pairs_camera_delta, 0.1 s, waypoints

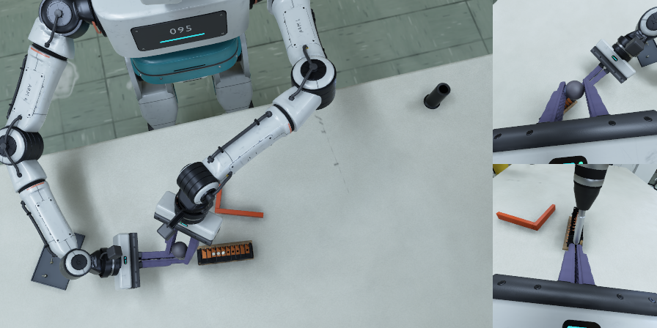R -168 240 1203, 85 5 53, 12 95 -28, 3. L -150 199 1051, -24 64 73, -90 -44 8, 35. Base. Camera 1278, 1 -28 -96

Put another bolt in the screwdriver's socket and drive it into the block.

R: position x=+1 y=+0 z=-2 rotation rx=-0.1 ry=+0.3 rz=-0.1 grip=-2 | L: position x=+0 y=+0 z=+2 rotation rx=+0.0 ry=-0.1 rz=+0.0 grip=-10 | base forward=+0 left=+0 turn_left=+0.0
